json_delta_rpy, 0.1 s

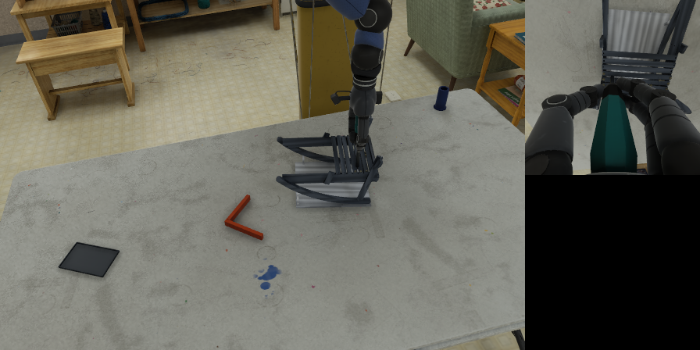R 891 -258 232, 1 -1 -100, -97 24 -1, 18, tips 0 -23 176, 15 15 177, -15 19 177. Base. Camera 1864 -687 1038, -74 11 -66, 20 98 -7

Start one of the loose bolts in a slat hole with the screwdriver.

{"arm": {"position": {"x": -0.1, "y": -1.0, "z": 1.2}, "grip": 0.02}}
